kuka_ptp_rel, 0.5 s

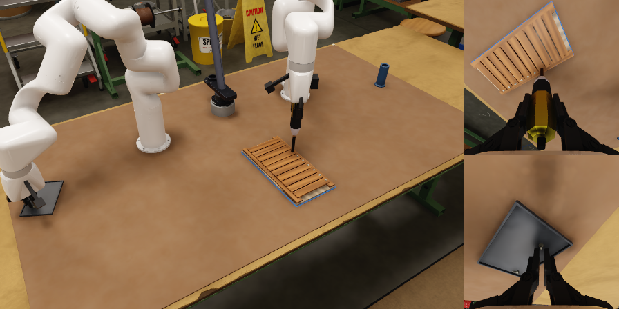R joints -32 23 -40 131 4 33 -87, 170 -774 35, -21 -6 -98, 26 -97 0, 7. L joints 15 -7 24 128 2 59 -82, 389 60 201, 0 2 -100, -87 50 1, 33. Camera 1214 -668 900, -67 39 -64, 51 86 -1

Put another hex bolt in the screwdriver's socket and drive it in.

R: PTP_REL {A1 -0.08, A2 0.30, A3 0.20, A4 0.23, A5 0.18, A6 -0.65, A7 0.07}
R: GRIP(8.4)
L: GRIP(0.0)
